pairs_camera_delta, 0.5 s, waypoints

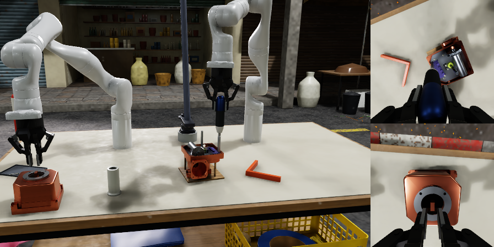R -467 106 1006, 0 97 25, -97 5 -22, 16. L 129 -68 1188, -1 97 26, -98 -6 18, 32. Camera 513, 0 -97 -25

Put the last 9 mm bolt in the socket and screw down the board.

R: position x=+0 y=+0 z=+0 | L: position x=-2 y=+0 z=-2 rotation rx=+0.0 ry=+0.0 rz=+0.0 grip=-10
